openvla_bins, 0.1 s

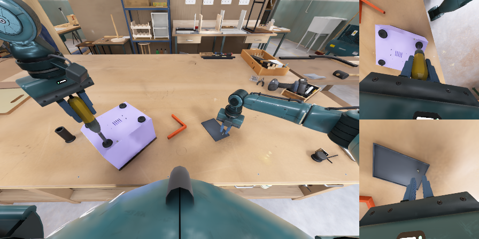R 238 59 636, 0 69 72, 86 37 -35, 16. L -269 -16 339, 0 70 72, -56 60 -58, 29. Base. Head 0 46. Camera 547, 0 -69 -72

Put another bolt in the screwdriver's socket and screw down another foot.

128 128 128 128 128 128 37 128 128 127 128 128 128 0 128 128 128 128 128
